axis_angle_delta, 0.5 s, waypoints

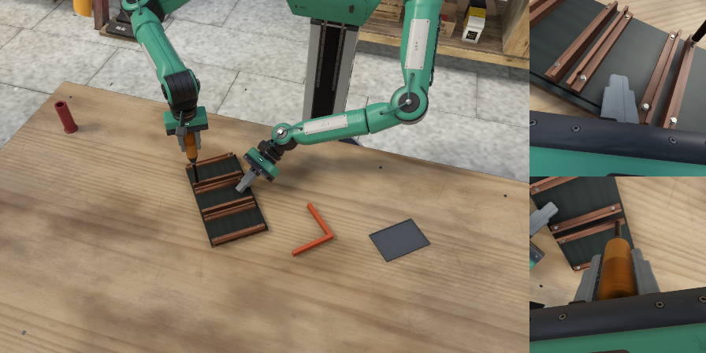R 637 -266 197, 1 1 -100, 51 -86 0, 33. L 615 -130 30, 72 -46 -51, -54 -84 0, 0. Base. Camera 1411 192 1122, -61 -19 -77, -30 95 0

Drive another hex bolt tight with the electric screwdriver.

right position: -0.3 -0.2 -0.5; rotation: 0.12 0.99 0.04 0.1; gripper: 2.3
left position: -0.1 0.2 -1.1; rotation: 0.25 0.97 0.02 1.7; gripper: 0.3
